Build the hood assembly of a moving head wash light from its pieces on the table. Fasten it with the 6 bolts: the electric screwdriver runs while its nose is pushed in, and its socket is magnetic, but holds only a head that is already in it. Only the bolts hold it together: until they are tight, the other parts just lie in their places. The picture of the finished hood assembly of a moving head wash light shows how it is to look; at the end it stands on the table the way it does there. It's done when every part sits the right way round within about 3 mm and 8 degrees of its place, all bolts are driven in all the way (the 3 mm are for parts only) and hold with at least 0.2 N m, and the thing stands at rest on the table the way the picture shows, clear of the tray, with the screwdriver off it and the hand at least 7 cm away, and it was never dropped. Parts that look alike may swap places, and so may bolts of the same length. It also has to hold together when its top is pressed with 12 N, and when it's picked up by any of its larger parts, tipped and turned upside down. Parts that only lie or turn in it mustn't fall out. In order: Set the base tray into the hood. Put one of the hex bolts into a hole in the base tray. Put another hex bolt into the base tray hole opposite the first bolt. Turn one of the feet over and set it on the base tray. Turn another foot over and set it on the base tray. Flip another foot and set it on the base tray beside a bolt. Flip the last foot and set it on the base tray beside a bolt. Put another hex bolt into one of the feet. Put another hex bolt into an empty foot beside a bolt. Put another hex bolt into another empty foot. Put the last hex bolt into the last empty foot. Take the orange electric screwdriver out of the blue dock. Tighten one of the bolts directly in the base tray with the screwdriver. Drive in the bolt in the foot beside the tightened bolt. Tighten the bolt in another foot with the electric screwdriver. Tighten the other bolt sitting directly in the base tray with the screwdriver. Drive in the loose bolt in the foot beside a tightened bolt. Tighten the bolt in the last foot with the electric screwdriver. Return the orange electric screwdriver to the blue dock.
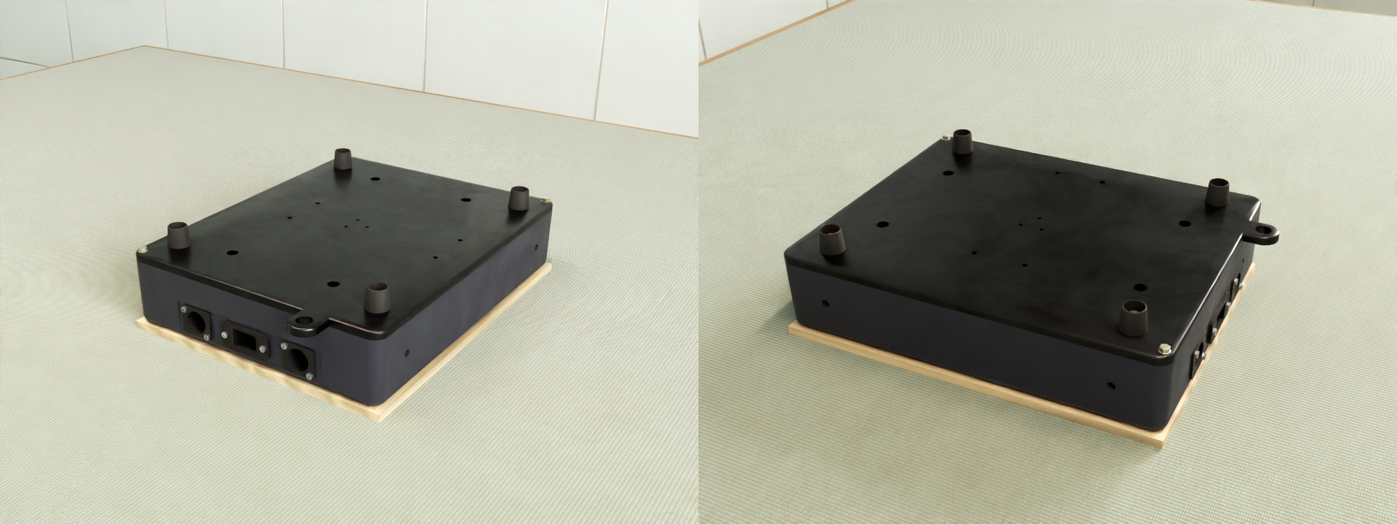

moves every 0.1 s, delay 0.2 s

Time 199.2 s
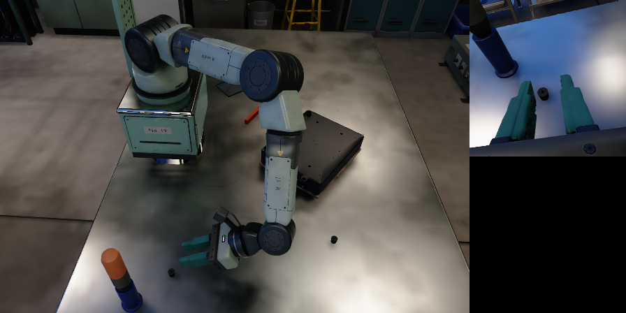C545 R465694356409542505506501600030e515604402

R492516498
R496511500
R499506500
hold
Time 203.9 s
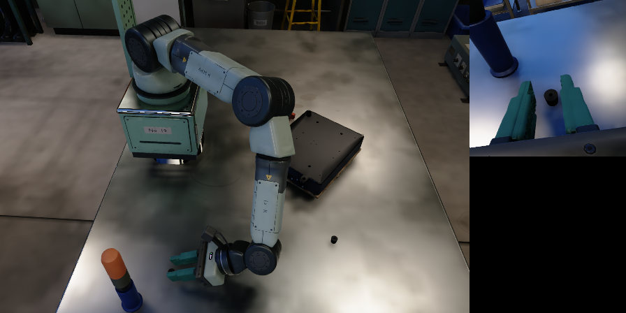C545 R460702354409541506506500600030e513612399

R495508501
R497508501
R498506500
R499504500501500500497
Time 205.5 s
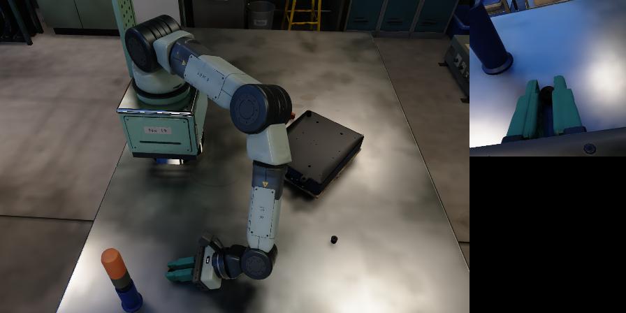C545 R458706354409540507507500600016e511616398

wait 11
R500499500499500498500
R500498500499500491500
R499497500499500485500
R499497500499500481500
R500499500499500481500
R500500500499500481500
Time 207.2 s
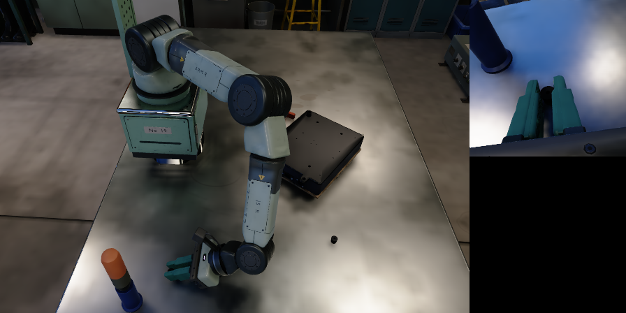C545 R458705354416554506507500600016e508603396

R500501500499500481500
R500500500498500481500
R500501500498500481500
R500501500499500481500
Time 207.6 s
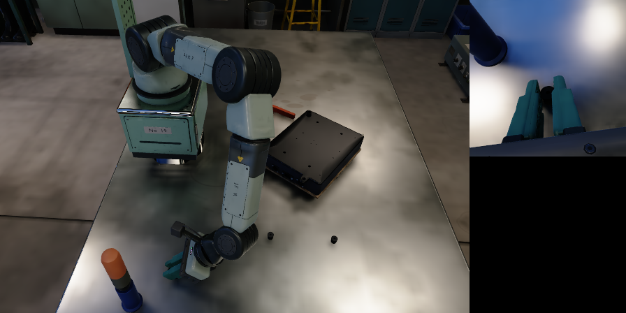C545 R458705354433574505507500600016e502592393

R499501500499500481500
R500501500499500481500
R500501500499500481500
R500501500499500481500
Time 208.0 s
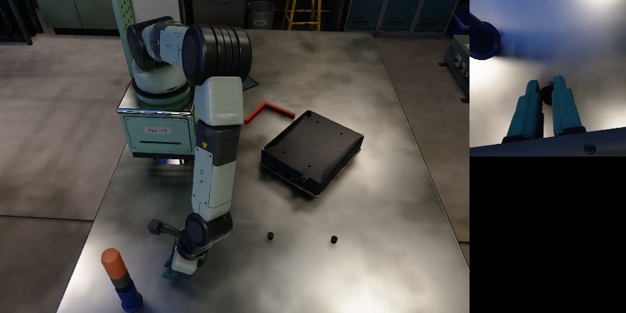C545 R457706354460592503507500600016e483577387

R499502500499500481500
R500503500499500481500
R500503500499500483500
R498503500500500490500
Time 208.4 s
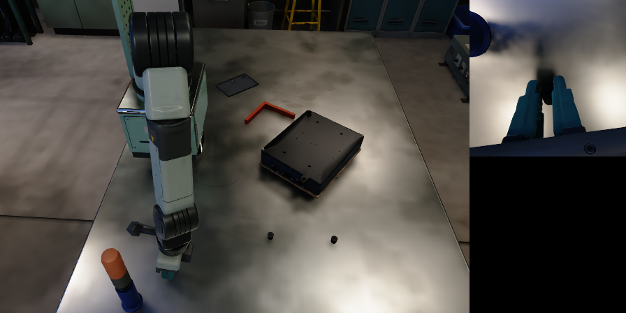C545 R458707354487599501507500600016e459572383

R498504500
R498504501
R498504501500501500510
hold
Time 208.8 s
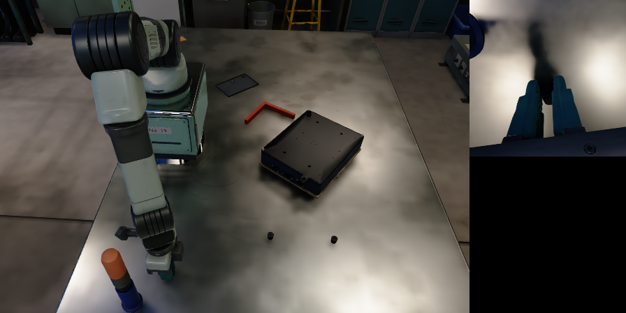C545 R457708354500600500507500600016e449573382

R500501500500500500500
hold
hold
hold
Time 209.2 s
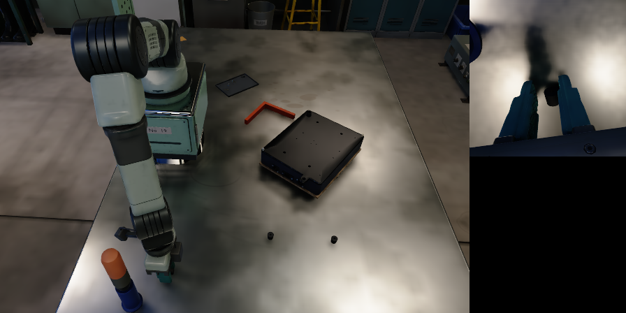C545 R457709355500600500507500600026e449573381

hold
hold
hold
hold
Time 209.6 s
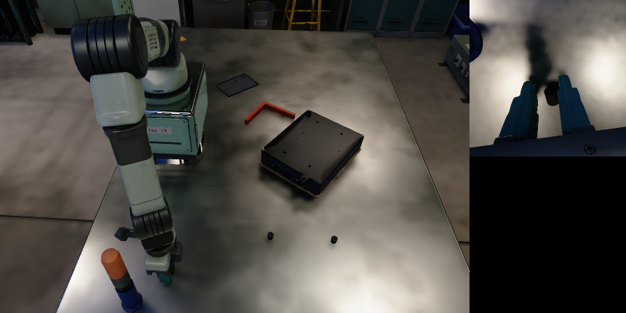C545 R457709354500600500507500600026e449573381

hold
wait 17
R500500500500500501500
R499499500500500507500
R499497500501500514500
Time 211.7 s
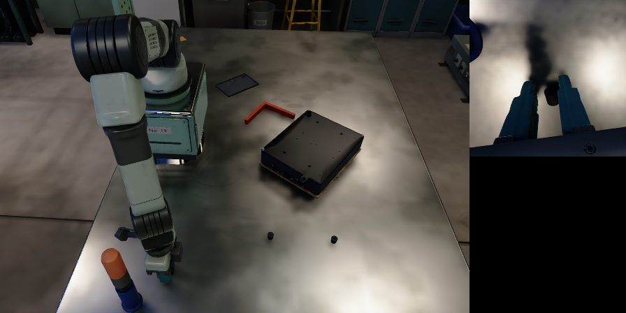C545 R457709354500600500507500600026e449573381

R500496500501500518500
R500497500501500519500
R501498500501500520500
R501498501501500520500
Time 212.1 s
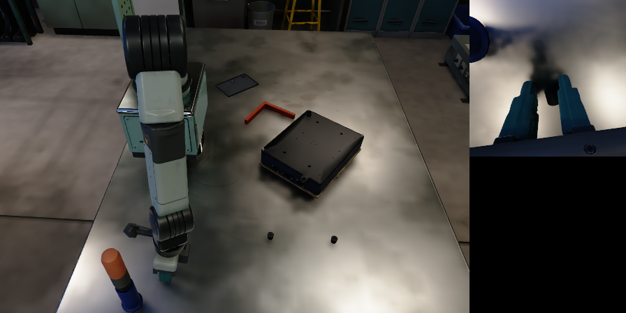C545 R456707354476597502507500600026e473575385

R501498500501500519500
R501498500502500519500
R501499500502500519500
R501499500501500519500
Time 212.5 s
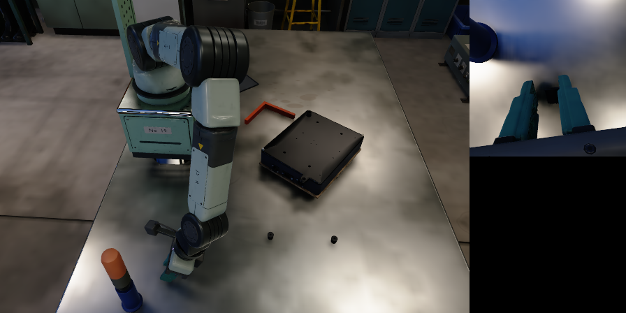C545 R457706355449586504507500600026e493584390

R501498501501500520500
R501498501501500519500
R501499500501500518500
R502499500501500519500
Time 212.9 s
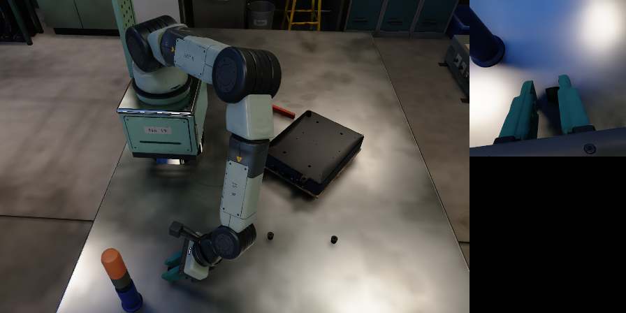C545 R457706355426567506507500600026e506597395

R502500500501500519500
R501501500501500518497
R501501500501499511500
R500501500500499504500
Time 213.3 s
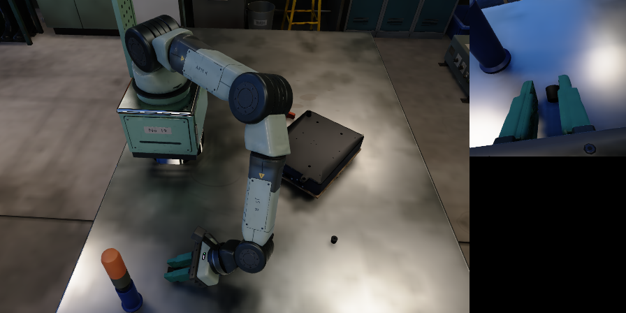C545 R458705355412547507508500600026e511609398

R500501500500500501497
hold
R500500500500500500497
hold
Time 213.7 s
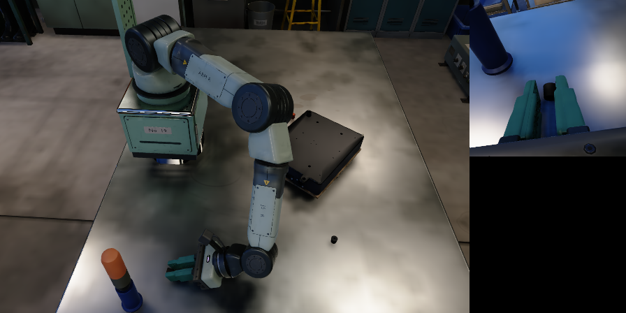C545 R458706355409540506507500600020e512616399

R500500500500500500497
hold
R500500500500500500497
hold
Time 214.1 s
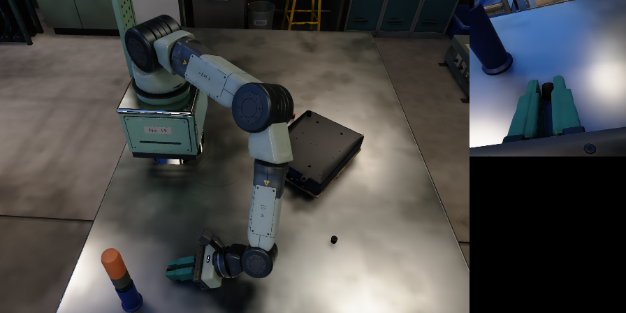C545 R458706355409540506507500600015e512616399

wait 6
Re494495494
hold
hold
hold
hold
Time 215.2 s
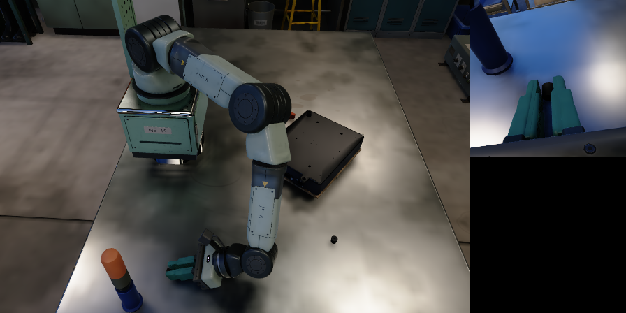C545 R458706355409540506507500600015e511615397

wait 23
R500498500
R500492501
R500484501
R504475502499501497500
R509470505499501494500
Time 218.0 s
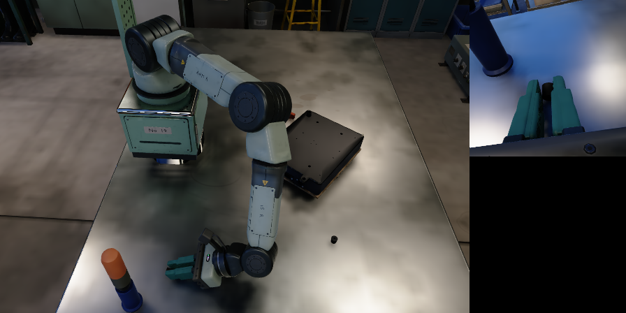C545 R458703355409540506507500600015e511611398

R521469512498502489500
R533472519497503484500
R541478523497503482500
R542484525497503482500
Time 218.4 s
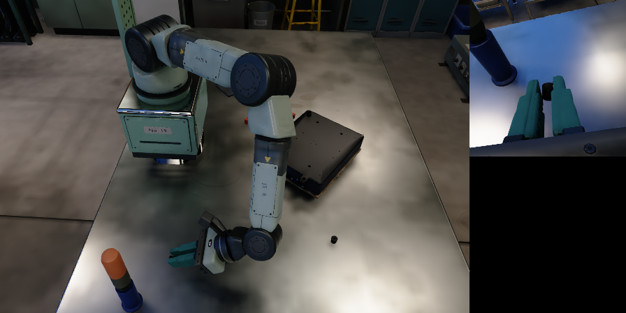C545 R463692358413549507509502600015e512597401

R544488526497503482500
R546491527497503482500
R547493527496503482500
R546495527497503483500
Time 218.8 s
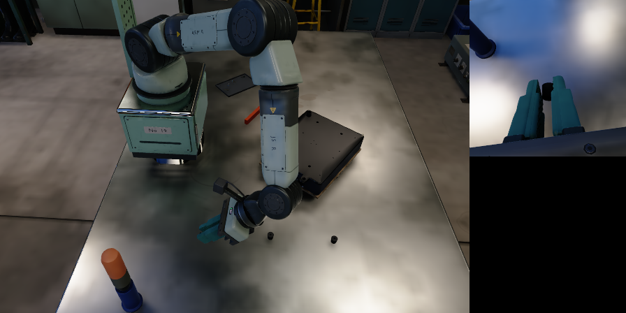C545 R484684370433574506514504599015e510572412

R547498529497503482500
R545502530497503482500
R544502530497503482500
R543502531497503482500
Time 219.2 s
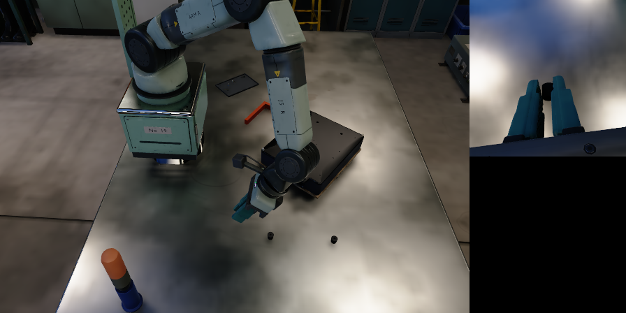C545 R502682381452588504519505598015e508563418

R544501534497503482500
R543501535497503482500
R543501535497503481500
R542500534497503482500
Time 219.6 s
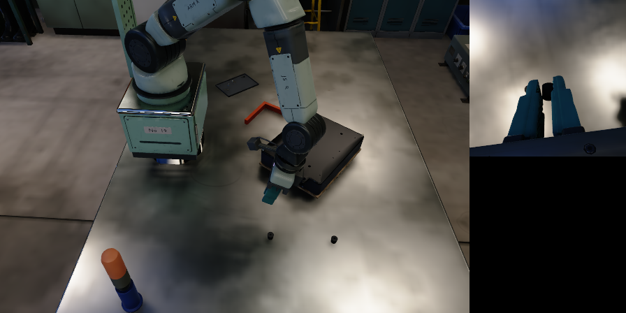C545 R521683395477597501524505597015e507556425

R542498532496503482500
R543498531496503482500
R540500527497502484500
R535503524498501487500
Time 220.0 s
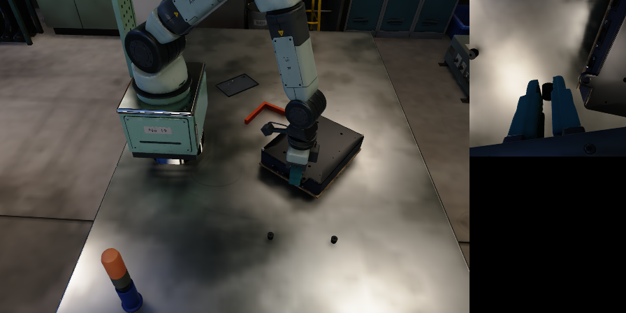C545 R540683410505600496530503595015e507552432

R525509519499501492500
R516513512500501496500
R508514506
R502510502
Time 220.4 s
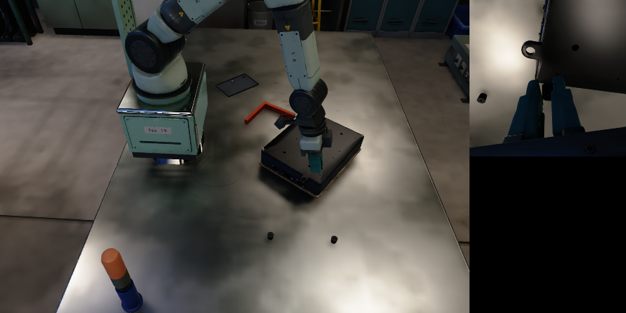C545 R555685420523597492532500595015e511553438

R500505500
hold
hold
hold
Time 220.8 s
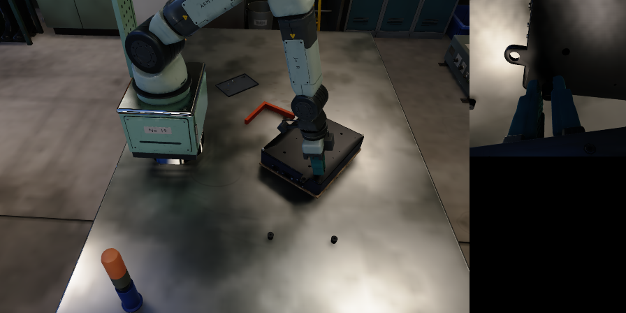C545 R557689422524597492533500594015e514557437

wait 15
R500501500
R500502500
R500503500
R500503500
R501503500
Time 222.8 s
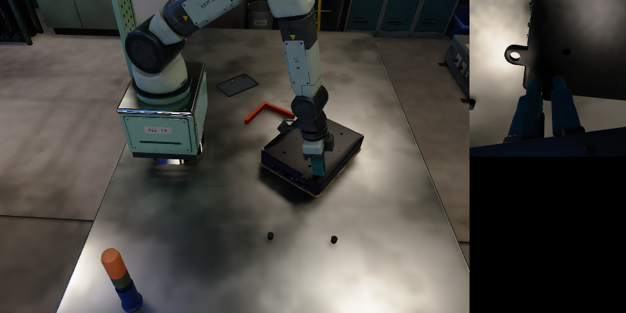C545 R557690422524597492533499594015e514557437

R501503500
R500502500
R499502500
hold
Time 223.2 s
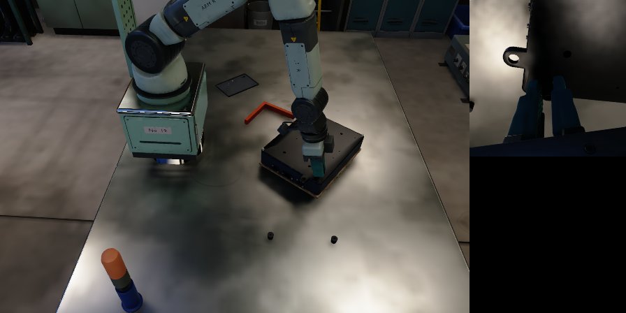C545 R558691422524597492533500594015e515558436

R499503501
R498504501
hold
hold
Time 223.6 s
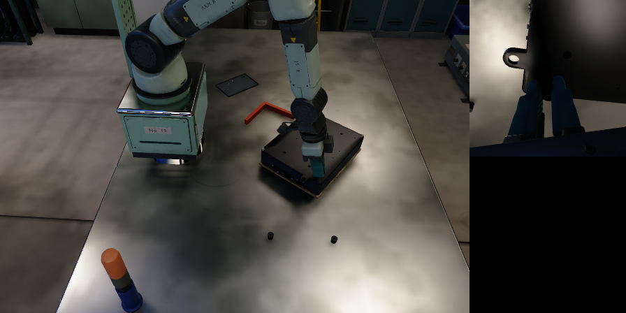C545 R557691422525597492533500594015e515558436

hold
hold
hold
hold
hold
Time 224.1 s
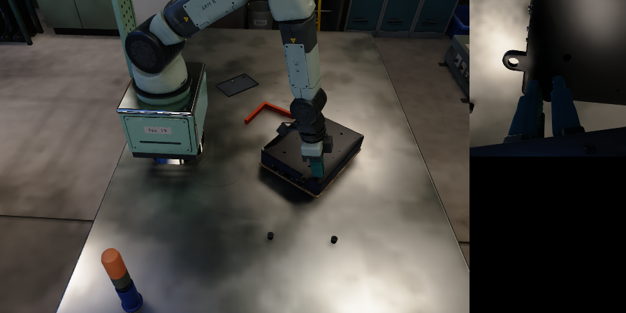C545 R557691422525597492533499594014e515559436

R499502500500500501512
hold
hold
hold
hold
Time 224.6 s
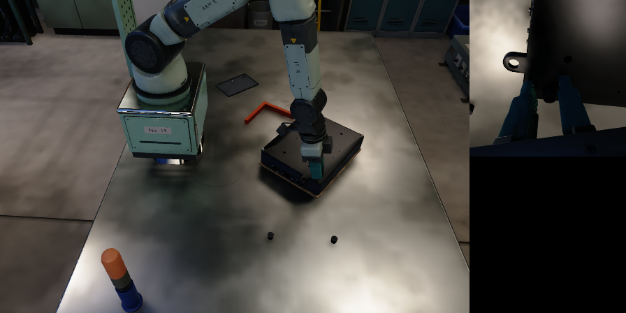C545 R557692422524597492533500594026e515559437

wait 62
R500498500
R500491500
R499483499500499502500
R496479495500497507500
R491482490501496513500
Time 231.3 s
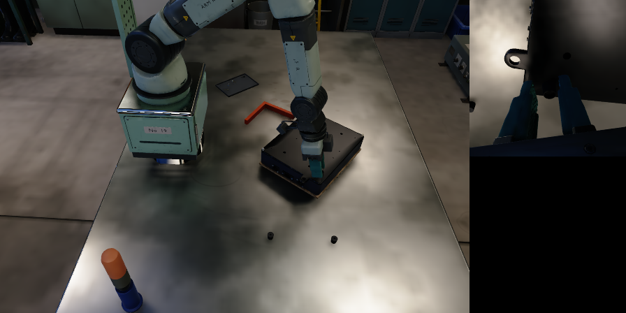C545 R557688422523597492532500595026e514556438

R487491485501496516500
R485499481501495517500
R484503479501494518500e509513492
R483505479501495518504
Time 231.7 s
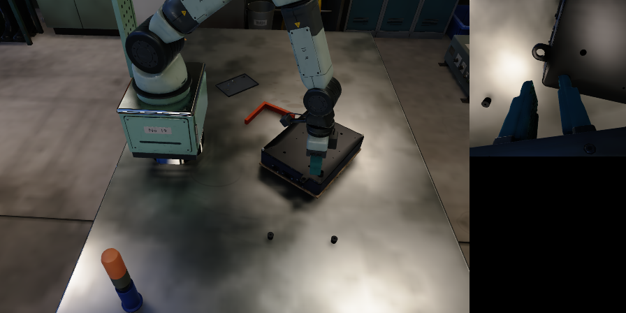C545 R551683416501600494525505597026e514555440

R484506480501495518500
R484505480501494518500
R483503480501495518500
R483502480501495518500
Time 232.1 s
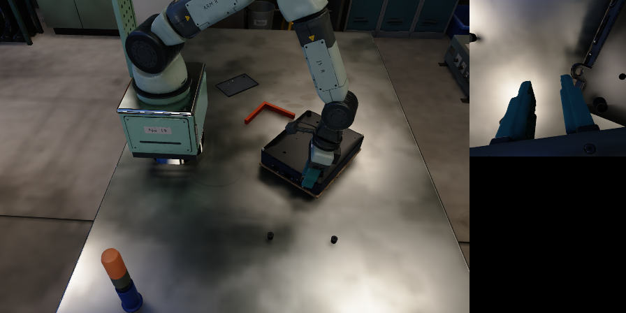C545 R545685408478597495516508598030e517561437

R483501479501494517500
R484502479501494517500
R485504480501495518503
R485505480500495518500
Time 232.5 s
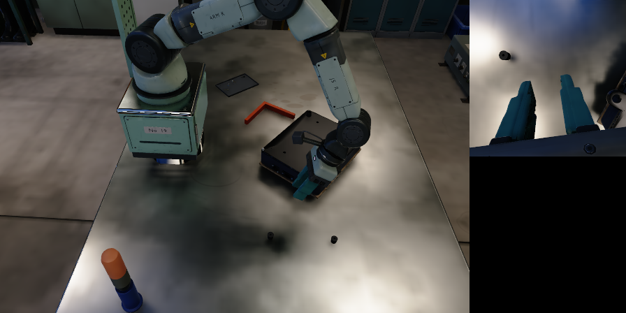C545 R537686397450587494503509600030e524573433

R485506480500494518500
R487507481501494518497
R487509482501495518500
R487511484501495517500
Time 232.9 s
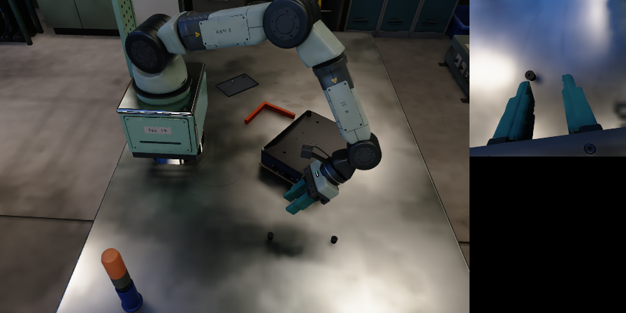C545 R531688390431572490494508600033e528584431

R487513485501494518500
R488514487501495517500
R489518490501496514500
R491520493500496510500
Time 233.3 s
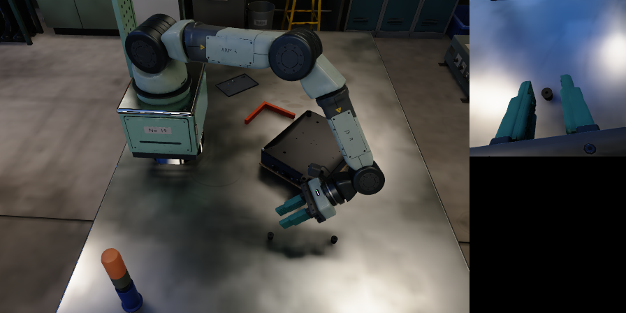C545 R526693383415551485485503599030e531602429

R494518497500498505500
R496513499
R498507499
hold
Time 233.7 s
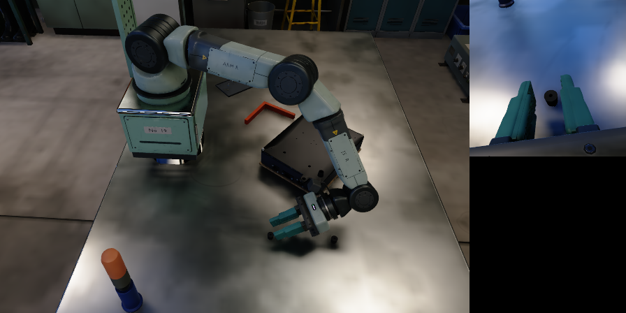C545 R522701380410541483481500598030e532619427

hold
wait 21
R499501500
R497504500
R495506500
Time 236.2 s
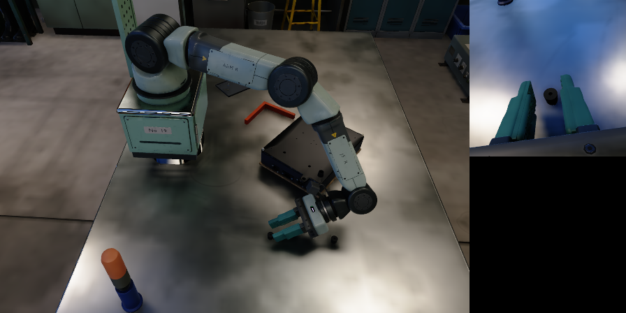C545 R522702380410541482481500598030e531619427

R495507500
R497507499
R499505500
R500503500499500500497
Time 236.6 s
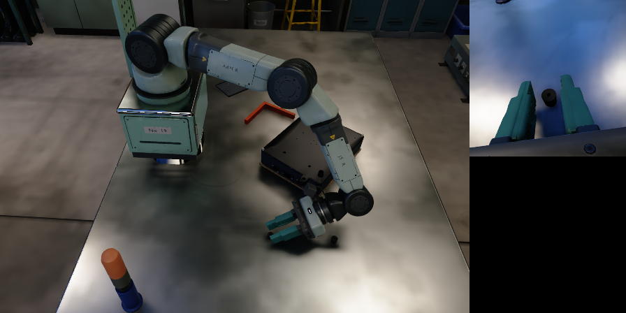C545 R520705380410541483481500598030e531621427

hold
R500500500500500500497
hold
R500500500500500500497
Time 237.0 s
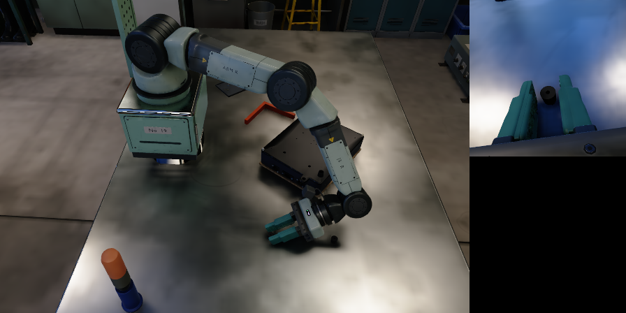C545 R520706380410541482481501598027e531622427

hold
R500500500500500500497
hold
R500500500500500500497
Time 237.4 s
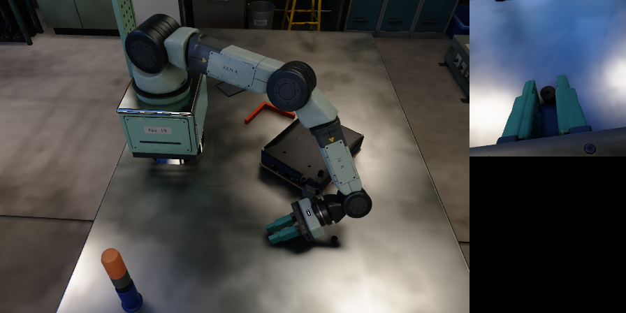C545 R520706380410541482481501598022e531622427

hold
R500500500500500500497
hold
hold
hold
